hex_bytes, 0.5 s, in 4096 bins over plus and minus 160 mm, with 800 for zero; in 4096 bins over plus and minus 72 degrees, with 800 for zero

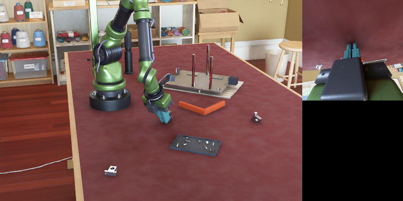R 43 599 1330, 28 88 39, -80 -1 60, 6. Camera 617, 0 37 93, 100 1 0

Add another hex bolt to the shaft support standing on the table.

7EE8017D8800800800DF2
